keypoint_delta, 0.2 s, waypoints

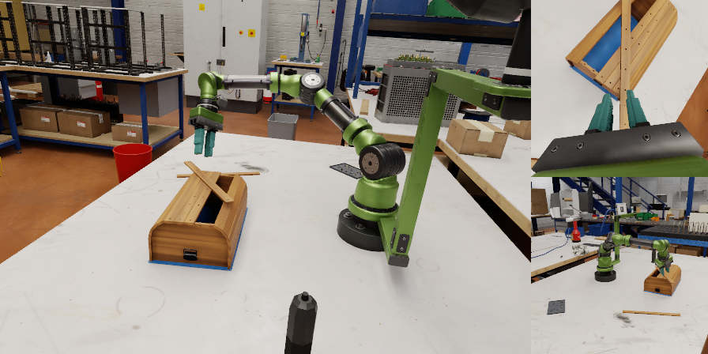R -163 327 991, -1 86 -52, -69 -38 -62, 26. Camera 493, 2 37 93, 100 -7 0

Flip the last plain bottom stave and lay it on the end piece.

R509504510491492480475496501
